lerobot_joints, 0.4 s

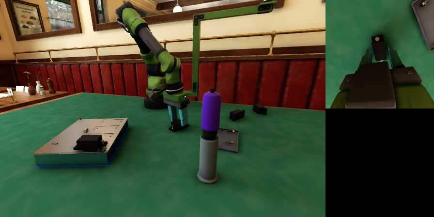R joints 13 39 57 120 -46 53 -102, 263 220 37, -15 9 -98, 49 87 0, 50. Camera 831 410 283, -86 -40 -31, -40 91 -4
{"j1.pos": 12.7, "j2.pos": 38.7, "j3.pos": 57.1, "j4.pos": 119.7, "j5.pos": -45.7, "j6.pos": 53.2, "j7.pos": -101.9, "grip.pos": 53}

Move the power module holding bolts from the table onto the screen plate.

{"j1.pos": 11.2, "j2.pos": 40.3, "j3.pos": 54.9, "j4.pos": 120.1, "j5.pos": -47.1, "j6.pos": 50.7, "j7.pos": -100.0, "grip.pos": 53}
